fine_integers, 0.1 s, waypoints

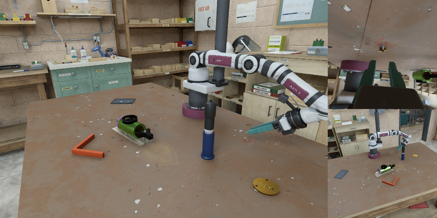R 32 363 51, 21 -81 -55, 97 25 0, 23. Camera 679 774 408, -48 -80 -35, -85 52 -3
3250,36312,5108,13745,17812,-7407,2317

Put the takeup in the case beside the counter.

3250,36318,5118,13743,17810,-7421,2317
